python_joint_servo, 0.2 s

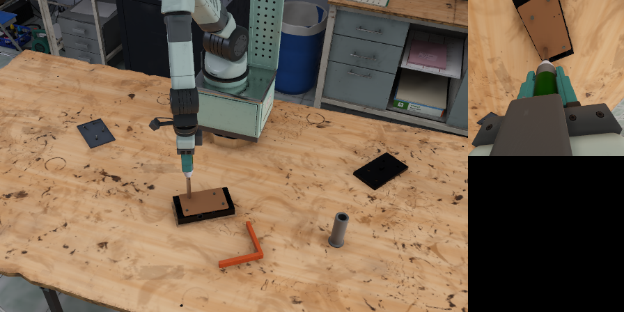R joints 18 33 26 120 -27 33 -84, 410 -11 189, 0 0 -100, 94 35 0, 33. Camera 1398 423 1161, -72 -21 -66, -30 95 3
arm.servo_j([0.320, 0.580, 0.453, 2.090, -0.469, 0.572, -1.458])
arm.gripper.move(0.033)

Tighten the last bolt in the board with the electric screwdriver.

arm.servo_j([0.316, 0.587, 0.449, 2.089, -0.472, 0.570, -1.456])
arm.gripper.move(0.000)
